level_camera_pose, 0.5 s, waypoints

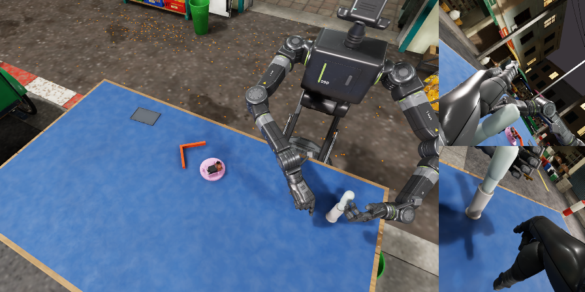R 319 963 414, 4 100 -5, 54 -6 -84, 68, tips 15 -10 124, 15 103 125, 6 43 74, -10 40 66, -21 39 59. L 462 846 388, -77 -23 59, 56 18 81, 0, tips 64 -96 80, 23 -80 105, 5 -84 111, -13 -78 106, -31 -68 91. Base. Camera 1065, -1 81 59, 100 1 0
R580741354504600495554494416068t500500500i500500500m500500500r500500500l500500500 L616712347423477559556518581000t500500500i500500500m500500500r500500500l500500500 B500500500

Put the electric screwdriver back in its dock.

Ri500502500l500500499 L623698337
